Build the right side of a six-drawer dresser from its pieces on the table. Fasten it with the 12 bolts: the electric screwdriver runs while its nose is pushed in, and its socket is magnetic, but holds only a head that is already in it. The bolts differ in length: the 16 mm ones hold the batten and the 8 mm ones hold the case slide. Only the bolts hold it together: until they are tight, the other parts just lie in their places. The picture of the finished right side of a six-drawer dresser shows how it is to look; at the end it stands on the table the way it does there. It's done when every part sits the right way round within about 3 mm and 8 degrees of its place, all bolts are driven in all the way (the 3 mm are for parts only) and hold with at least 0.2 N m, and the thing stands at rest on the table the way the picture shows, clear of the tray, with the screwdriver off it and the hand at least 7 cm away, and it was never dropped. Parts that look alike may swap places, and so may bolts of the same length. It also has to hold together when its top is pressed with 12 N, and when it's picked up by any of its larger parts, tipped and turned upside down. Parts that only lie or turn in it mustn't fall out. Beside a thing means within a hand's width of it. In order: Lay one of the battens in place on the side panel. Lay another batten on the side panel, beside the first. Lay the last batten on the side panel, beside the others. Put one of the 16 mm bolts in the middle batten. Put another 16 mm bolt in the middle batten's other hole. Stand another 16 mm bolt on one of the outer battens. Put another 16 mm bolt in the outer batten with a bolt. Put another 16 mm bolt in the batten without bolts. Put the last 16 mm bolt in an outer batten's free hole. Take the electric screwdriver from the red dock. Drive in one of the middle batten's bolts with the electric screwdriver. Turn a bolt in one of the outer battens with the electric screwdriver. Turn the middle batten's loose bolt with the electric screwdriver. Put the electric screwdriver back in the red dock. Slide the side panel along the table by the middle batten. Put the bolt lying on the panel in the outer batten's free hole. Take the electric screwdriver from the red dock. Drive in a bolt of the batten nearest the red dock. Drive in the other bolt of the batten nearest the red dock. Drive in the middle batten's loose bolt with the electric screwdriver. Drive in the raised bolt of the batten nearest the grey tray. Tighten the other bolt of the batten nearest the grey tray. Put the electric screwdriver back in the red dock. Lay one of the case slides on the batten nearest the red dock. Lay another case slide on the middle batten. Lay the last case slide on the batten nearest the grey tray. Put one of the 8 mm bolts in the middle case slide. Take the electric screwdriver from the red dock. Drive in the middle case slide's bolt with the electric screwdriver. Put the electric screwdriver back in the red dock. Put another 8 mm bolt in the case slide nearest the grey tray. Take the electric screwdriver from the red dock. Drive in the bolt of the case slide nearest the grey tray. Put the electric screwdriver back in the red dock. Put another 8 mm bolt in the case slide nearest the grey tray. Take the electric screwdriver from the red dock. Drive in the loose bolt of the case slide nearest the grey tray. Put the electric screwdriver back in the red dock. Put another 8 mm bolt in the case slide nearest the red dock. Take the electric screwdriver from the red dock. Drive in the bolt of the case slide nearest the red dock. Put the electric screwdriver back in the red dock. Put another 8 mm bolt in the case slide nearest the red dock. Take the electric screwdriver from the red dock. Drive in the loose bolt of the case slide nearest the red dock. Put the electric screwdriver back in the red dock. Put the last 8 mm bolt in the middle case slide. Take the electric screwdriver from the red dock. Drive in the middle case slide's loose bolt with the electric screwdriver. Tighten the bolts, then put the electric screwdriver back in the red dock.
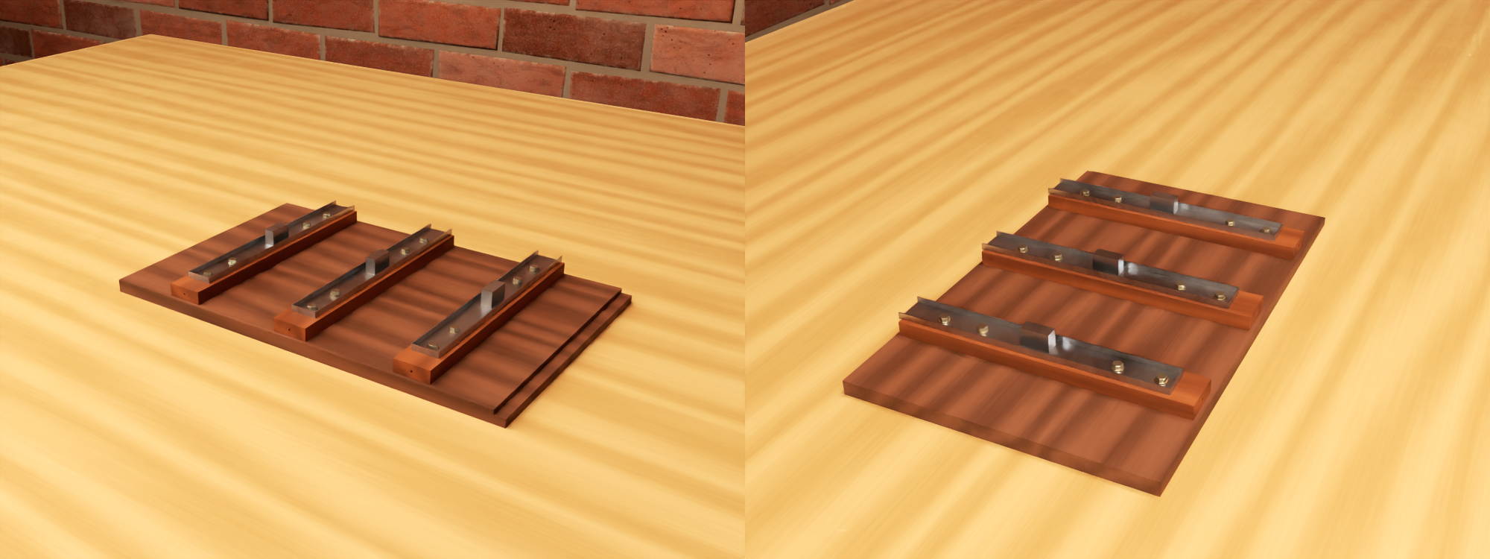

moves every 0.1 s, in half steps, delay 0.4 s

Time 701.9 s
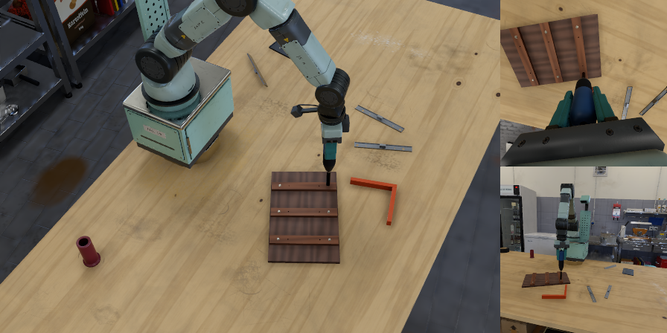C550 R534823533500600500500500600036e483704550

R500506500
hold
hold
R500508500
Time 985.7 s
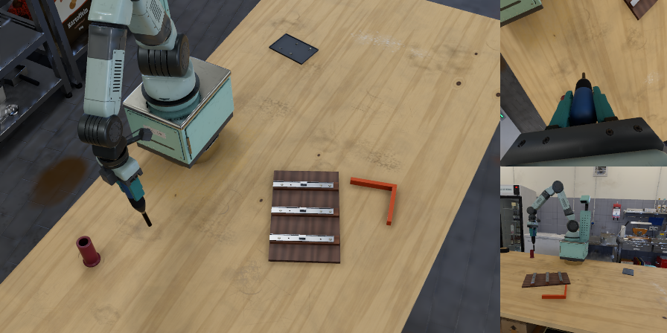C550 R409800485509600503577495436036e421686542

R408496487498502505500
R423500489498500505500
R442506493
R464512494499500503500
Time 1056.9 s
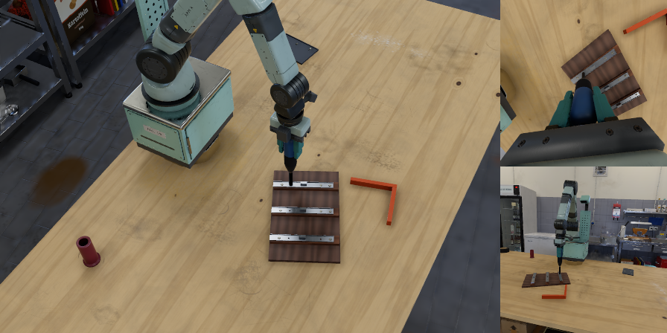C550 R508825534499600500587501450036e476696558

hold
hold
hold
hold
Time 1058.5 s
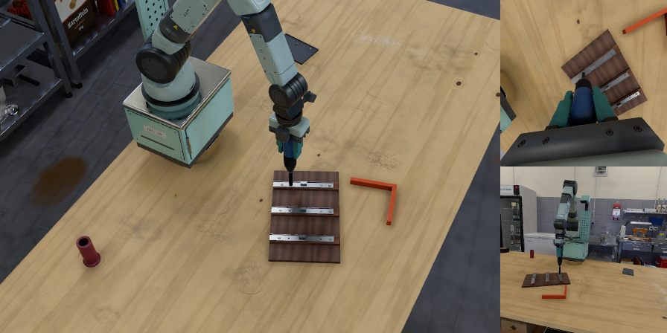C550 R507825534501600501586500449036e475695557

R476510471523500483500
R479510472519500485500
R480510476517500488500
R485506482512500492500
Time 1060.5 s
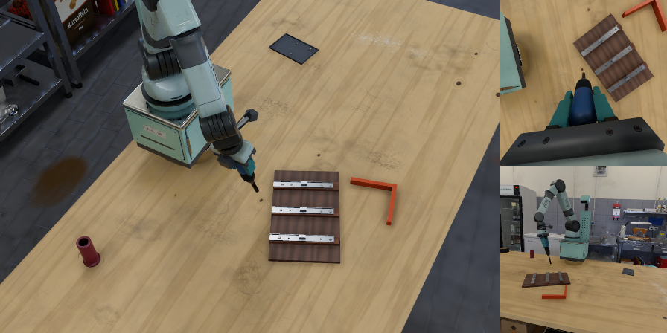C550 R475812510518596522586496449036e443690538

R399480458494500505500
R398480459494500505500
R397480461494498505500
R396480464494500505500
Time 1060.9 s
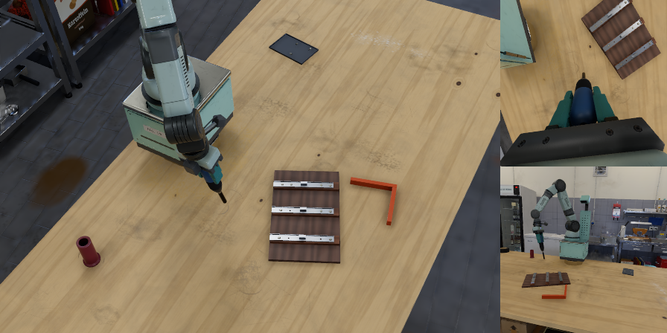C550 R454807500514598517586497449036e435687541

R392482466494500505500
R393486468494500505500
R393488468494500507500
R396488470494500507500
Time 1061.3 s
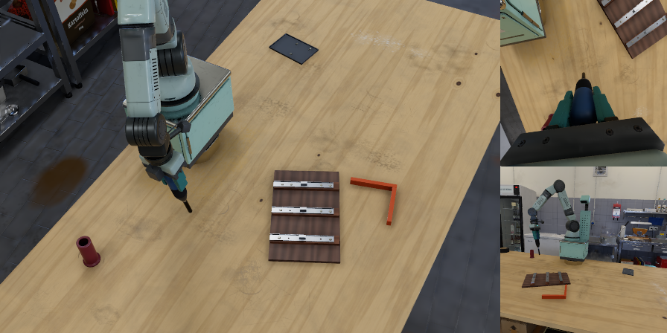C550 R433803493510599513587497450036e429686541

R395488473494500505500e464508488
R392488475492500506500
R394490476492500506500
R396490479494500505500
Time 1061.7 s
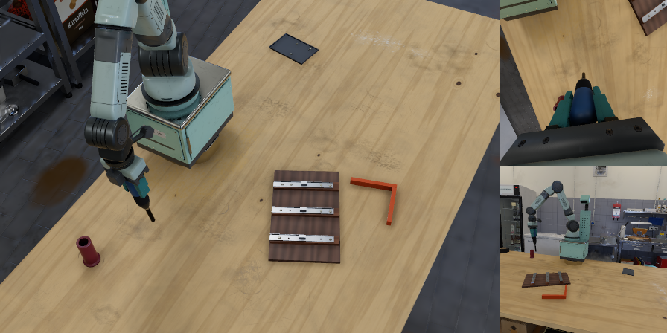C550 R411801486506599509586499450036e423687540

R404494482495500504500
R417496487494500505500
R430500490
R448504493497500503500
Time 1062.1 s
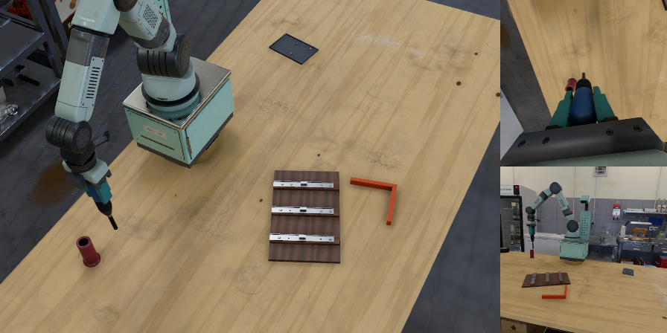C550 R389799481503600504586499450036e416689537

R472512497
R488514499498500501500
hold
hold
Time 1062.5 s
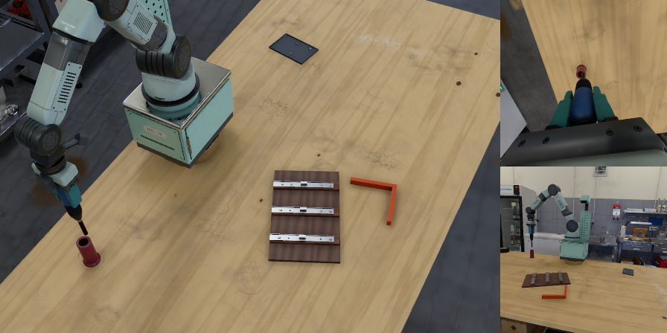C550 R372799479500600501586500450036e410691534

hold
hold
hold
hold
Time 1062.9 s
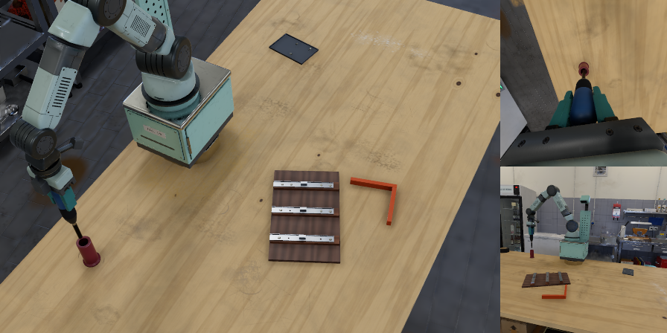C550 R370801479500600500586500450036e408693532

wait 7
R500506500
R500526500
R500546500
R501560502
R501562502
R501562502
R500552500
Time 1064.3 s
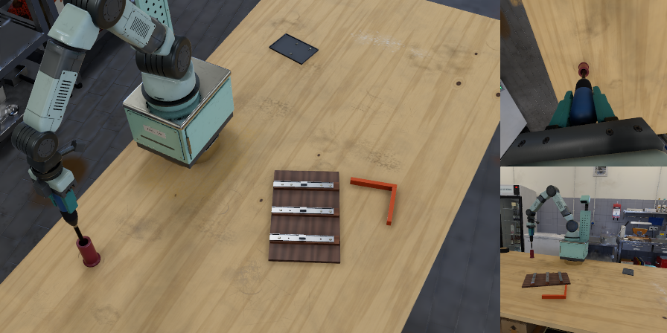C550 R370805479500600500586500450036e407694531

R499542498
R501534497
R501526497
R500520500
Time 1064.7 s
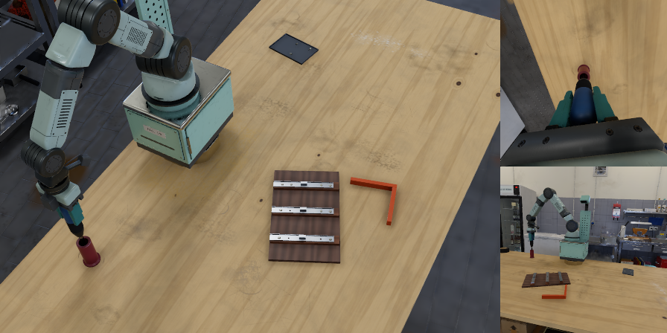C550 R370818479500600500586500450036e404699525

R498518501
R499514503
hold
R500500500
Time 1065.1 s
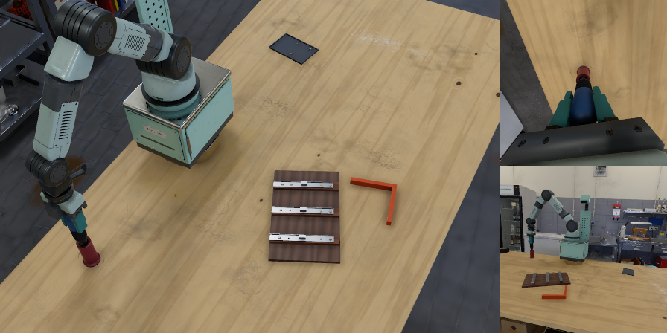C550 R370825479500600500587500450036e402703521

hold
hold
hold
hold
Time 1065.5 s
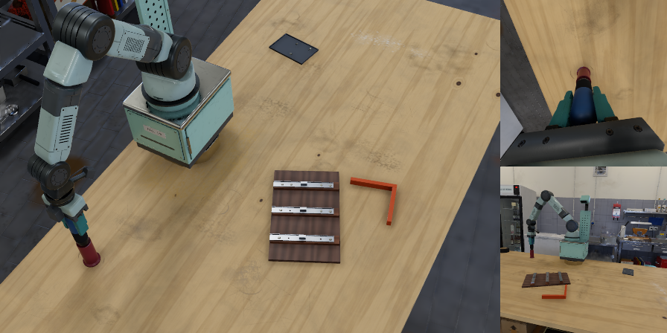C550 R370828479500600500586500450036e401705519

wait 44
R500500500500500500522
hold
hold
hold
hold
R500500500
R500488500
R500466500
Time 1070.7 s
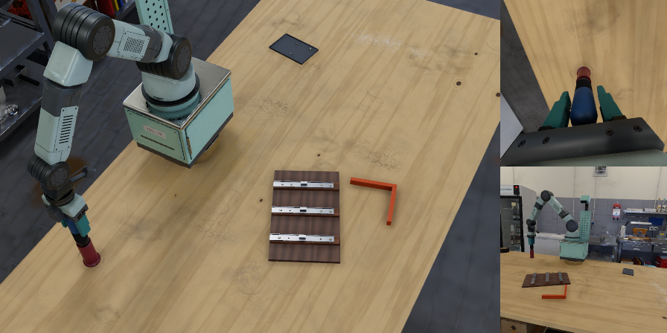C550 R370828479500600500586500450057e401705519

R500440500
R500418500
R508414494502498499460
R526424484502494499460
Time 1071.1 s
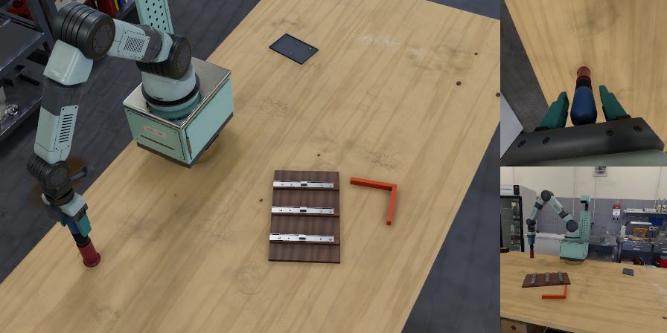C550 R370826479500600500586500450058e401704519

R549452473502486499460
R575486461500478500500e526496499
R593510453500472500468
R600518450500472500500
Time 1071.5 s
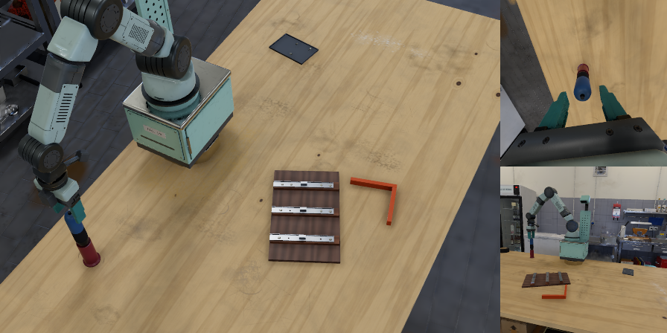C550 R371810478500600500587500451058e406697527

R606518452502470499500
R605518461502472499500
R609518468500472500500
R613518477500470500500
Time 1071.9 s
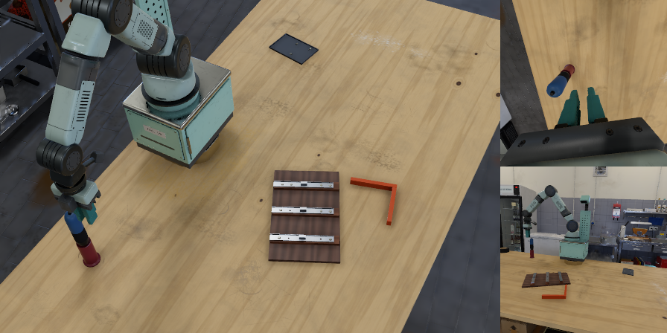C550 R387807470500600501594500465011e412695527

R613518483500470500500
R613516488499472498500
R615516487499474498500
R616516489502474499500
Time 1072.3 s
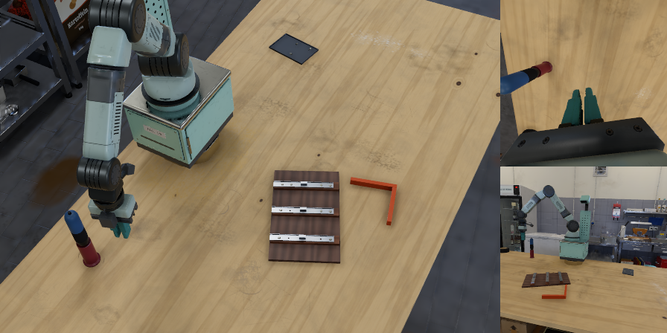C550 R409811462499600501599501485010e420698522

R617516491502472499500
R612516495500472500500
R614518503500472500500
R609516516500472500500
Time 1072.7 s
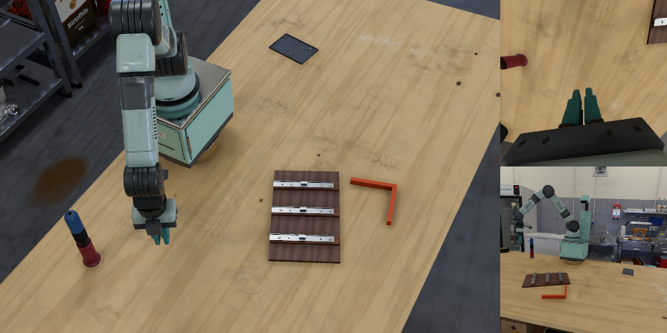C550 R433815459500600501600500505010e429700519

R608516530500472500500
R608514539500474500500
R605514542502474499500
R605514542502474499500e545512506
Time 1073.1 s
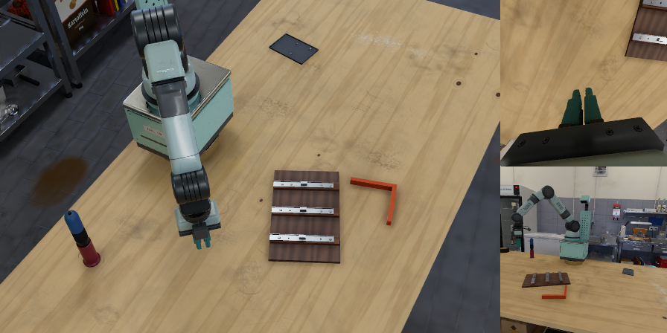C550 R456818458499600502597500525010e440704516

R606516544500474500500
R606516544500474500500
R603516543500474500500
R606516544500472500500
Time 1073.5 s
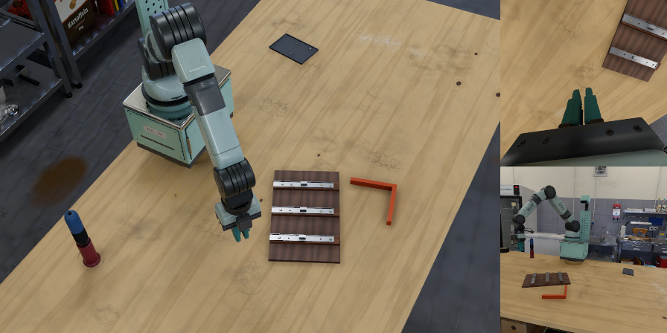C550 R478821466499600503590500543010e451706517

R604516549500472500500
R595516560502474499500
R587516570502474499500
R583514581500474500500
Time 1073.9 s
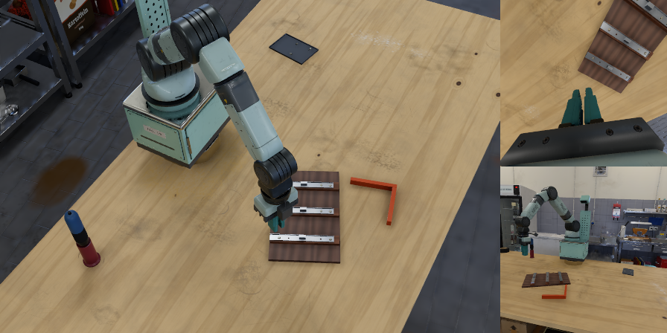C550 R500824475498600502581501559010e461709519

R577514586500474500500
R572516586500476500500
R571516588500476500500
R572514590501476502500
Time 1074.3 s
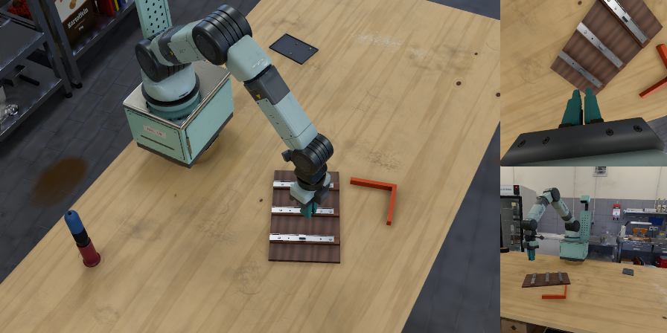C550 R520828488497600503568500574010e473714522

R572514590501474502500
R569516589500474500500e543524531
R568516590500474500500
R562514593500476500500
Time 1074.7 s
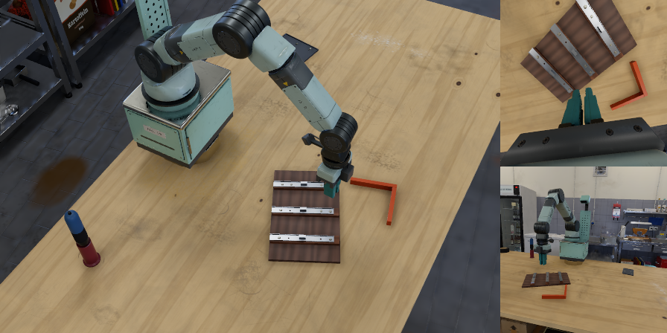C550 R535831506496600502554500584010e483716530

R557512601502476499500
R543512604502476499500
R530512605500476500500
R524512610500476500500
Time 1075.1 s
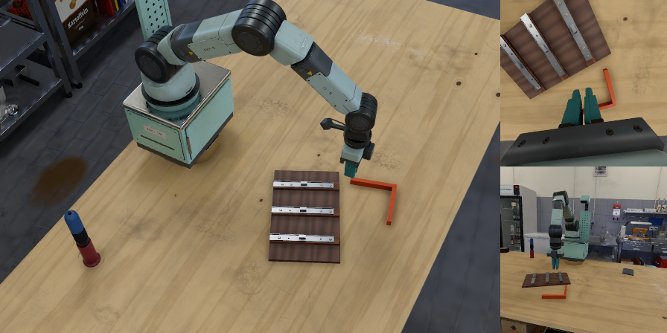C550 R550834524495600501537501593010e492721537

R520514612500476500500
R520514607500476500500
R520516612500476500500
R519516610501476502500
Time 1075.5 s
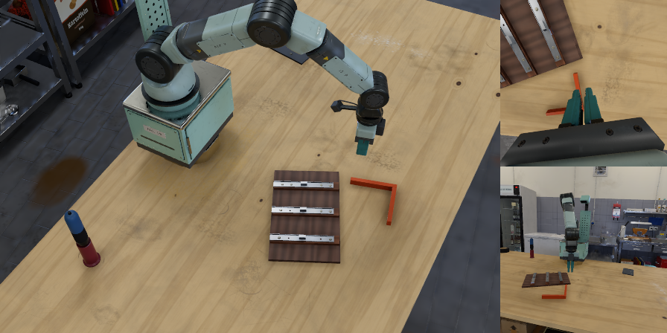C550 R559836546495600501521500598010e499724547

R519516614501476502500
R520514612500476500500
R517514613500476500500
R514512617500476500500
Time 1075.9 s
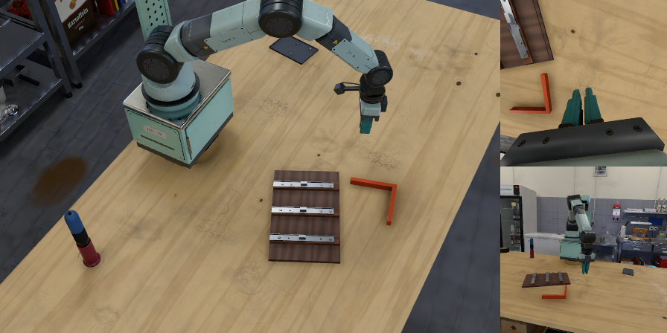C550 R563839569494600500504500600010e505726559

R503512613500476500500
R491514610500476500500
R479514613500476500500
R472514612500478500500
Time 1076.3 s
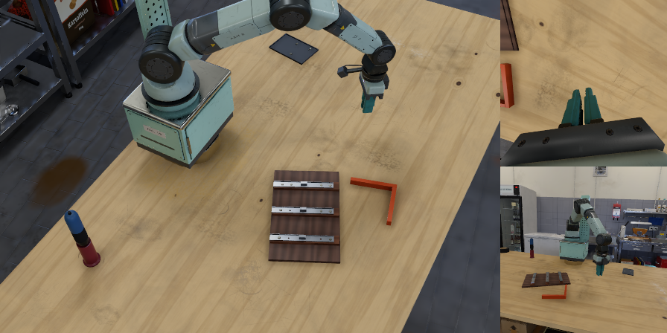C550 R567842592494600499486500599010e510732572

R468514609500478500500
R467514605500478500500
R466514608500476500500
R463514607501478502500
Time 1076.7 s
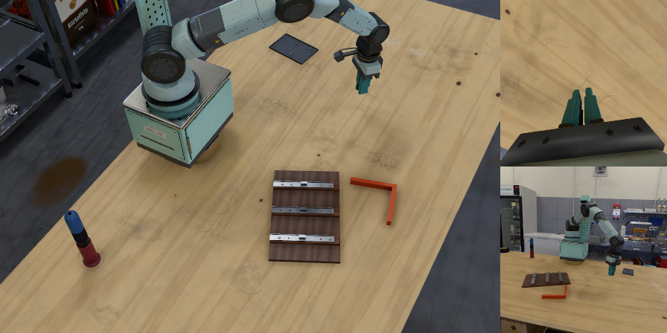C550 R565845615494600498470500595010e511736585

R463514607501478502500
R464512609500478500500e488532560
R461512603500478500500
R456512601500476500500
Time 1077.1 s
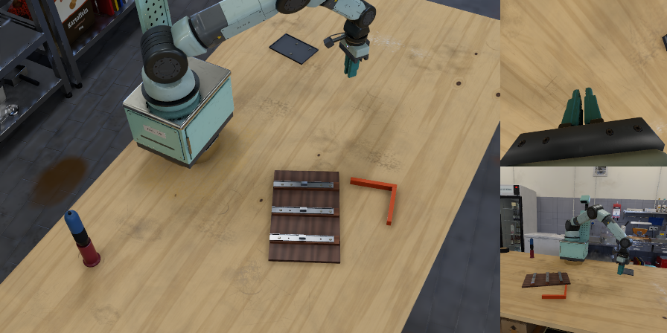C550 R558848638494600496454500589010e510739599

R446514599500476500500
R436516595500478500500
R431516591500478500500
R426514589500478500500
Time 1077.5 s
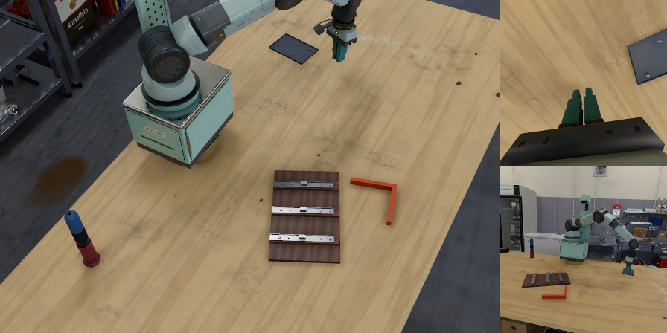C550 R550851660494600495441500581010e508746612

R431512584500480500500
R435512580500480500500
R442514570500482500500
R452512559500486500500
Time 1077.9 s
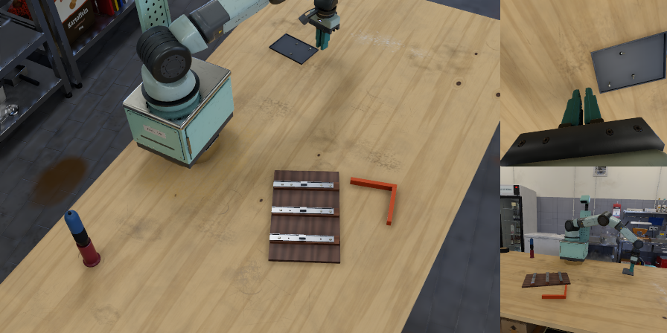C550 R537854679494600494428500570010e502750625

R464514543500490500500
R480518524500494500500
R492518510
hold
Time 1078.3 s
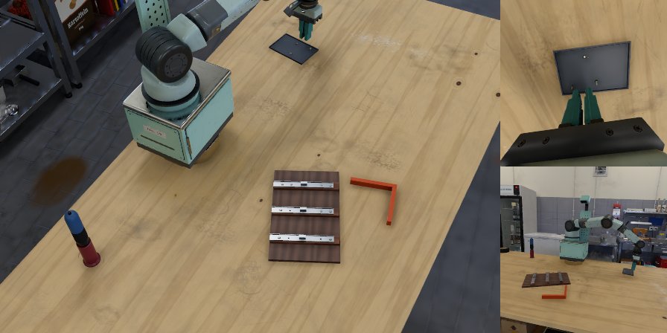C550 R525856695495600493420500560010e495755636

hold
R502500499
hold
hold
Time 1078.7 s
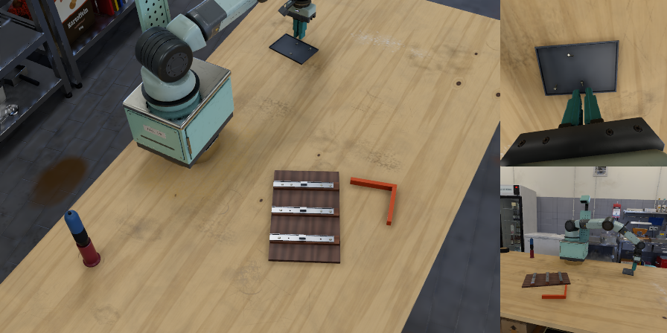C550 R521860700495600493418500557010e492760641

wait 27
R499500498
R492502488500498500500
R485504476
R480506472
R481508473501498502500
R486508478
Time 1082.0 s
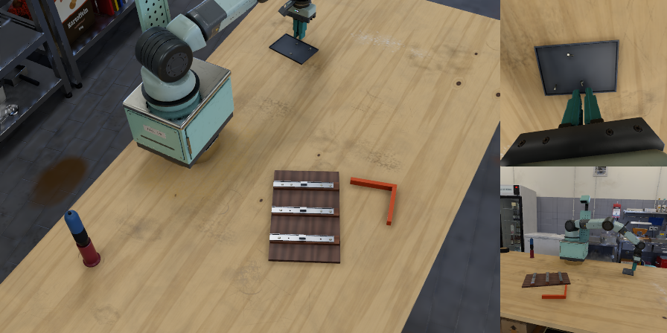C550 R521860700495600493418500557010e492760641

R491512484
R495512494
R499514498
R500510500
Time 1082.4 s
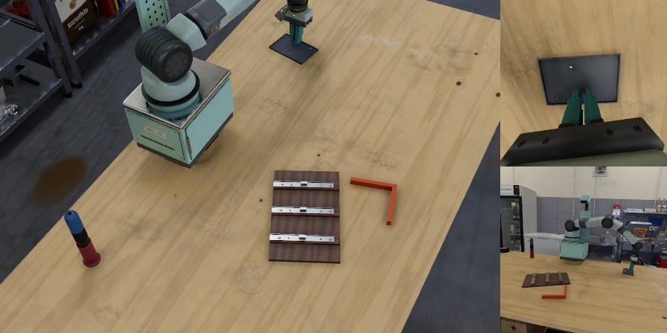C550 R518861695495600493417500556010e493755638

hold
hold
hold
hold
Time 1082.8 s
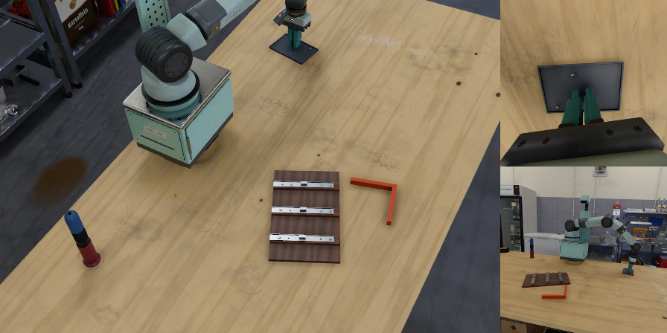C550 R516863693495600493417500555010e494754638

hold
hold
R498502501
hold
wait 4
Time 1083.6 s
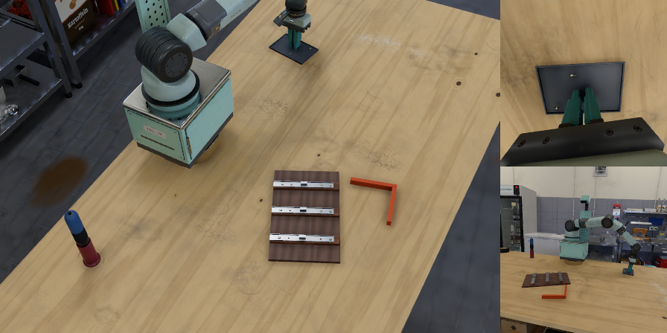C550 R516864693495600493417500555010e494755638

R500500500499500498503
hold
R500500500500500500497
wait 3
R500500500500500500497
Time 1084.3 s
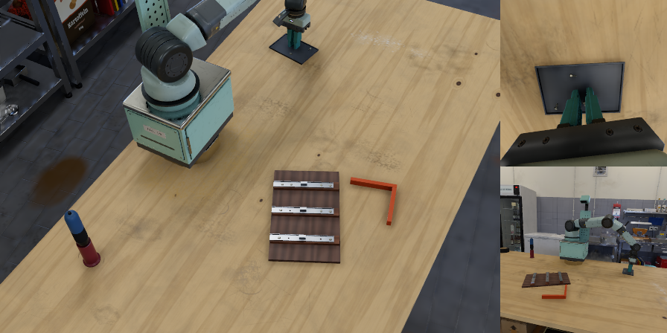C550 R516864693496600493417500555013e493755638

hold
hold
hold
hold
